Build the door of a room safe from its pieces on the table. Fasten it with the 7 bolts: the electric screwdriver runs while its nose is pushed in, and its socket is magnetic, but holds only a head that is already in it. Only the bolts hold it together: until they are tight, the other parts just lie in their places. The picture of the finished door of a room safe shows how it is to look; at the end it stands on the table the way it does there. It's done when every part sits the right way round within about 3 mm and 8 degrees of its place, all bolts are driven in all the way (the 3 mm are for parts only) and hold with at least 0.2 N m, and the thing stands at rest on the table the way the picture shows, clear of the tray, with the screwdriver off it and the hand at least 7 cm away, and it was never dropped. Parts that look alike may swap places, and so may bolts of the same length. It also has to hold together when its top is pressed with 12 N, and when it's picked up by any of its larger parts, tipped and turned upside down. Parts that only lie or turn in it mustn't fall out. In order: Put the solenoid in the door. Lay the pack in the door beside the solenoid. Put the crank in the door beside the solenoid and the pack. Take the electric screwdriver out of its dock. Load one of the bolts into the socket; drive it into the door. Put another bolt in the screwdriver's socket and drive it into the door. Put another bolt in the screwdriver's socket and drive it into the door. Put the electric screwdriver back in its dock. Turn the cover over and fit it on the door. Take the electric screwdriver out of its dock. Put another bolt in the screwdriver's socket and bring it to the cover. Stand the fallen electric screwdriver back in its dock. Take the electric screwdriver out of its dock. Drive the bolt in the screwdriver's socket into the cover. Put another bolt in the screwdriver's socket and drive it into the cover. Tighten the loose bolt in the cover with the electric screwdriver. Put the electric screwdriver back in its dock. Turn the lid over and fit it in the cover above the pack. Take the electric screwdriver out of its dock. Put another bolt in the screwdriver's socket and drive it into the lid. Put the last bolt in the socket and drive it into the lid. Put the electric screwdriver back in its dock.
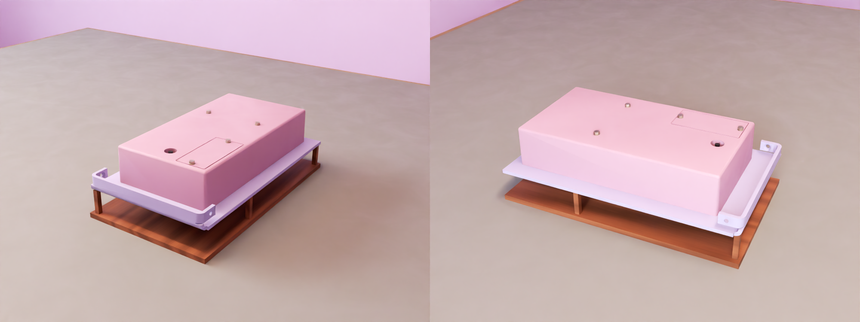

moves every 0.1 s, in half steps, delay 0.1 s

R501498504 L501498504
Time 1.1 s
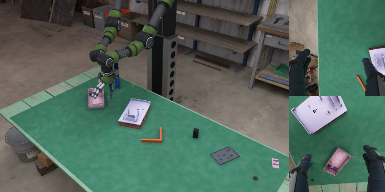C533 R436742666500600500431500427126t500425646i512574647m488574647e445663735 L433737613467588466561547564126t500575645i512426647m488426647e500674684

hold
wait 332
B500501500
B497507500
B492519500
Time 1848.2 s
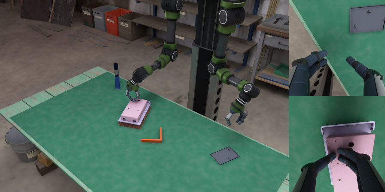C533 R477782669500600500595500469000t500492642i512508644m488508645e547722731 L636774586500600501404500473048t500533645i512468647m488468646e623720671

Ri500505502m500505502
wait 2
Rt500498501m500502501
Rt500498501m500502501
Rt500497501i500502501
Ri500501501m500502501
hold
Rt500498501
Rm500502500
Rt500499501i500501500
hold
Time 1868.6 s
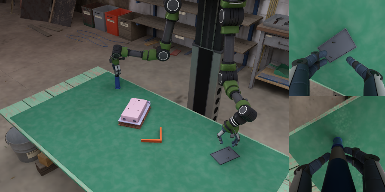C533 R442770751502600503545502411035t500474644i512527646m488526646e535721733 L617780548500600500403500523048t500533645i512468647m488468646e630718630

Rt500510498i500494499m500494499
Rt500519494i500489497m500488497
Rt500522491i500484495m500483495
R502496500t500519492
R502496500t500520492i500484495
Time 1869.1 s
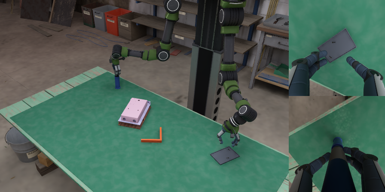C533 R442770751502600503545502411027t500478644i512523646m488521645e535721733 L617780548500600500403500523048t500533645i512468647m488468646e630718630

Rt500520493
hold
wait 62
Lt500502501i500499500m500498501
Lt500511503i500490502m500489503
Lt500522503i500479502m500477503
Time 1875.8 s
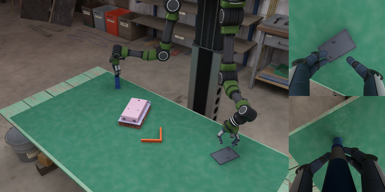C533 R442770751502600503545502411026t500479644i512523646m488521646e535721733 L617780548500600500403500523051t500535646i512467647m488467647e630718630

Rm500485495 Lt500534500i500466501m500465500
Lt500527498i500469498
Lt500518497i500480497m500481497
Lt500509498
hold
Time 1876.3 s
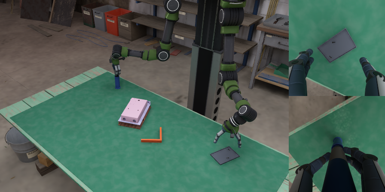C533 R442770751502600503545502411026t500479644i512523646m488521646e535721733 L617780548500600500403500523126t500573646i512428647m488428647e630718630

Lt500502499
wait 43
Rt500519493
hold
hold
hold
hold
hold
hold
hold
hold
hold
hold
hold
hold
hold
hold
hold
hold
hold
Lt500494500i500504499m500504499
hold
Lt500495500i500504500m500504500
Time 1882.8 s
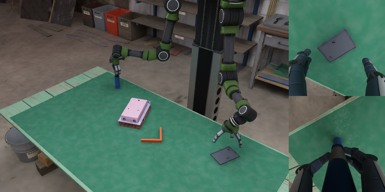C533 R442770751502600503545502411026t500479644i512523646m488521646e535721733 L617780548500600500403500523123t500570646i512431647m488431647e630718630

Lt500495500i500505500m500504500
Lt500495500i500505500m500505500
Lt500495500i500505500
Lt500495500i500505500m500504500
Lt500495500i500505500m500504500
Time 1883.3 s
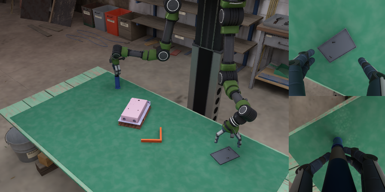C533 R442770751502600503545502411026t500479644i512523646m488521646e535721733 L617780548500600500403500523108t500562646i512438647m488437647e630718630

Lt500496500i500505500m500504500
Lt500496500i500505500m500504500
Lt500495500i500505500m500505500
Li500505500m500505500
Lt500495500i500505500m500505500
Lt500495500i500505500m500505500
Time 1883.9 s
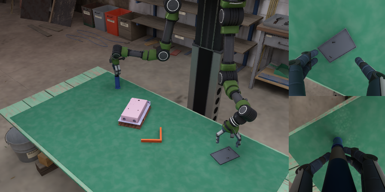C533 R442770751502600503545502411026t500479644i512523646m488521646e535721733 L617780548500600500403500523090t500554646i512448647m488446647e630718630

Lt500495500i500505500m500505500
Lt500495500i500505500m500505500
Lt500495500i500505500m500505500
Lt500495500i500505500m500505500
Lt500495498i500505498m500505500
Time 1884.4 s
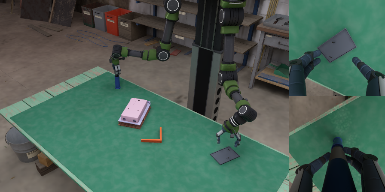C533 R442770751502600503545502411026t500479644i512523646m488521646e535721733 L617780548500600500403500523077t500547646i512454647m488452647e630718630

Lt500495496i500505496m500505499
Lt500495493i500505493m500505496
Lt500496493i500504493m500506493
Lt500496493i500504493m500505493
Lt500495493i500505493m500504493
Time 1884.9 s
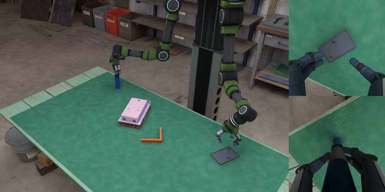C533 R442770751502600503545502411026t500479644i512523646m488521646e535721733 L617780548500600500403500523059t500539637i512463638m488462640e630718630

Lt500495493i500505493m500504493
Lt500495495i500505495m500504493
Lt500495497i500504498m500505495
Lt500496499i500504499m500505497
Lt500496500i500505500m500505499
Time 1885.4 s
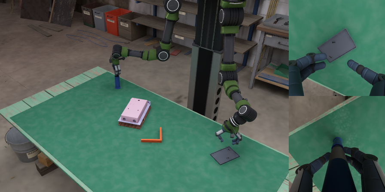C533 R442770751502600503545502411026t500479644i512523646m488521646e535721733 L617780548500600500403500523044t500531630i512470631m488469631e630718630

Lt500495500i500505500m500505500
Lt500495500i500505500m500505500
Lt500495500i500505500m500505500
Lt500495500i500505500m500505500
Lt500495500i500505500m500505500
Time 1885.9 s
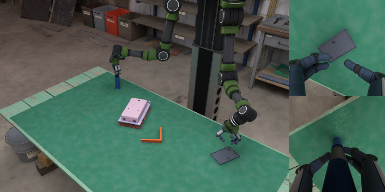C533 R442770751502600503545502411026t500479644i512523646m488521646e535721733 L617780548500600500403500523028t500523630i512479631m488477631e630718630

Lt500495500i500505500m500505500
Lt500495500i500505500m500505500
Lt500495500i500505500m500505500
Lt500495500i500505500m500505500
Lt500495500i500505500m500505500
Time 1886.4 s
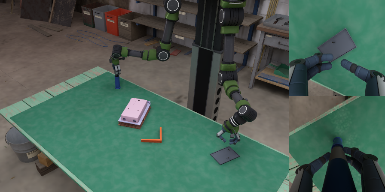C533 R442770751502600503545502411026t500479644i512523646m488521646e535721733 L617780548500600500403500523013t500515630i512486631m488485631e630718630

Lt500495500i500505500m500505500
Lt500495500i500505500m500505500
Lt500495500i500505500m500505500
Lt500495500i500505500m500505500
Lt500496500i500505500m500505500
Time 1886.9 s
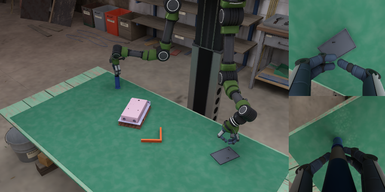C533 R442770751502600503545502411026t500479644i512523646m488521646e535721733 L617780548500600500403500523000t500507630i512493631m488492631e630718630

L502502500498502502500t500499499i500501499m500501499
L503508494491504503500t500495497i500504498m500504498
L504516489484506501500t500490494i500507496m500507496
L503526482473510501500t500487491i500510494m500510494
L504534476465512502500m500509495
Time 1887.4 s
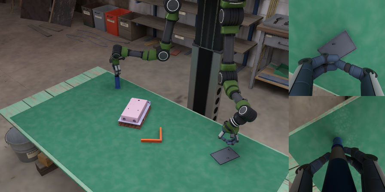C533 R442770751502600503545502411026t500479644i512523646m488521646e535721733 L617782546499600493403501526000t500502627i512497629m488496629e630718631

L505538474459516503500t500493495i500507496m500506497
L507542473457516504500
L507542473455516504500t500494496
L505544472455516504500t500494496i500506497
L505546474453516504500
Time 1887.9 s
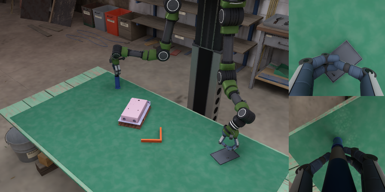C533 R442770751502600503545502411026t500479644i512523646m488521646e535721733 L617790540495594466407507535000t500502627i512497629m488497629e630720638

L504546476455516504500t500494496i500506497
L505546481457516503500
L504544487461514503500t500495497i500506497m500505498
L504540491467512502500
L503536496475508502500i500505498m500504498
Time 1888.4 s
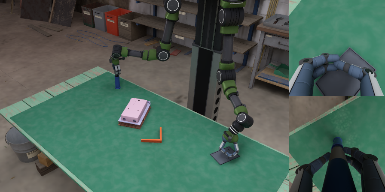C533 R442770751502600503545502411026t500479644i512523646m488521646e535721733 L618798536488581442410516541000t500502627i512497629m488497629e631720641

L502530498t500497498i500504498
L504524503m500503498
L503516505
L503512507t500495497m500504498
L503506509i500505497
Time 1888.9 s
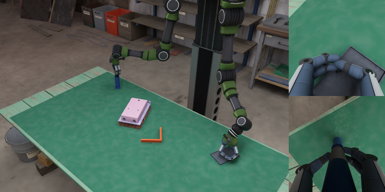C533 R442770751502600503545502411026t500479644i512523646m488521646e535721733 L618803536487577438411518542000t500502628i512497630m488496629e631720641

L503504509
L502502511t500496497
L502502511i500504498
L502502513
L502502513
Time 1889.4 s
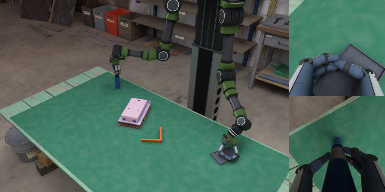C533 R442770751502600503545502411026t500479644i512523646m488521646e535721733 L618804537487577438411518542000t500502627i512497630m488497629e631720642

L502500513i500505497
L502500511
L502500511t500495497
L503500509
L502500511
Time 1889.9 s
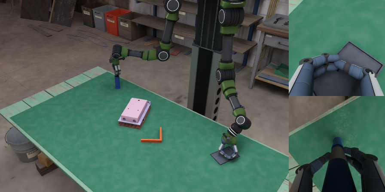C533 R442770751502600503545502411026t500479644i512523646m488521646e535721733 L618804540487577438411518542000t500502627i512497630m488497629e630721644

L502500511t500496497
L502500513
L502500513
L502500513t500495497
hold
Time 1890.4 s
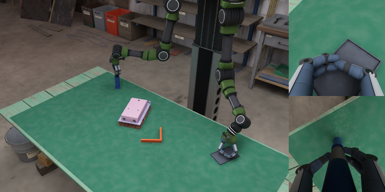C533 R442770751502600503545502411026t500479644i512523646m488521646e535721733 L618804542487577438411518542000t500502627i512497630m488497629e630721646

L502498502
L500494498
L500486498
L500478498
L502470502t500496497
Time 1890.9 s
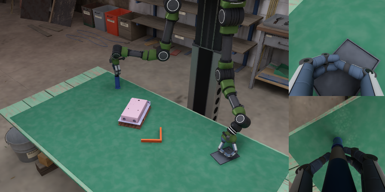C533 R442770751502600503545502411026t500479644i512523646m488521646e535721733 L618802542487577438411518542000t500502627i512497630m488497629e630721647

L502470502
L502476502
Lt500495497
hold
L502498498
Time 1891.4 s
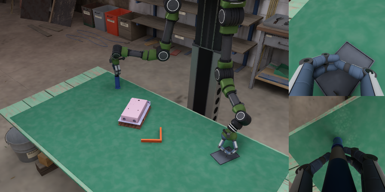C533 R442770751502600503545502411026t500479644i512523646m488521646e535721733 L618798542487577438411518542000t500502627i512497630m488497629e630721649

hold
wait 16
L502498502496504497500t500497498i500503498m500503498
L502496502493508495500t500502500i500499500m500499500
L502494502488516488500t500508502i500493501m500493501
L502492502483524483500t500510502i500491501m500491501
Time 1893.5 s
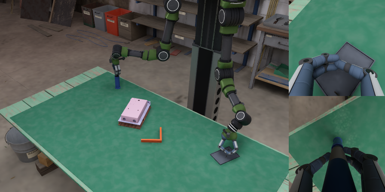C533 R442770751502600503545502411026t500479644i512523646m488521646e535721733 L618798542486575435414523545000t500507628i512494630m488493630e630721650

L500490502478530478500
L502488502476532475500
L502488502476534473500
L502488502476536473500
L502488502476538473500
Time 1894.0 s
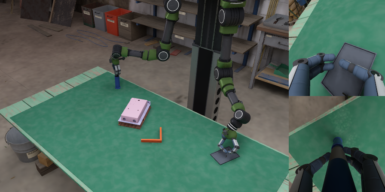C533 R442770751502600503545502411026t500479644i512523646m488521646e535721733 L618796542483567428429543556009t500513630i512488631m488487631e629722652

L502488502476538473500
L504488503476538473500
L504488503478538474500
L504486503478538474500
L504486501480538474500
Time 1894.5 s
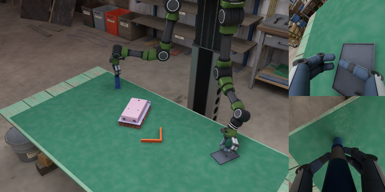C533 R442770751502600503545502411026t500479644i512523646m488521646e535721733 L618793542475559423455563563009t500513630i512488631m488487631e629722655

L504488503480538474500
L504488503480540474500
L502488502482540474500
L502486500482540474500
L502486500482540474500
